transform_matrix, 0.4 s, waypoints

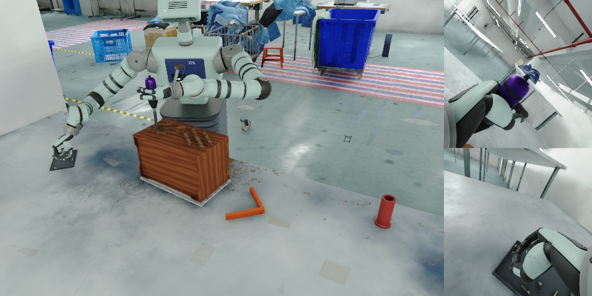R 557 -450 30, 34 21 -92, 47 -88 -3, 0, tips 15 35 89, 16 46 91, 6 38 53. L 615 -53 361, 1 -100 6, -100 -1 3, 0, tips 11 -38 97, 17 -26 97, 5 -37 68. Base. Camera 1683 390 750, -86 -13 -49, -13 99 -4
right matrix: 0.816 0.470 0.336 0.557 0.422 -0.882 0.208 -0.450 0.394 -0.028 -0.919 0.030; gripper: 0.000; thumb: 0.015 0.035 0.089; index: 0.016 0.046 0.091; middle: 0.006 0.038 0.053
left matrix: 0.032 -0.999 0.008 0.615 0.063 -0.006 -0.998 -0.053 0.997 0.033 0.063 0.361; gripper: 0.000; thumb: 0.011 -0.038 0.097; index: 0.017 -0.026 0.097; middle: 0.005 -0.037 0.068
base: 0.000 0.000 0.000

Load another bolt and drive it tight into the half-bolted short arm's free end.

right matrix: 0.526 0.797 0.295 0.521 0.621 -0.597 0.508 -0.362 0.581 -0.084 -0.809 0.103; gripper: 0.001; thumb: 0.017 0.044 0.083; index: 0.018 0.037 0.085
left matrix: 0.032 -0.999 0.008 0.615 0.059 -0.006 -0.998 -0.053 0.998 0.033 0.059 0.362; thumb: 0.025 -0.053 0.089; index: 0.021 -0.008 0.082; middle: 0.005 -0.036 0.062
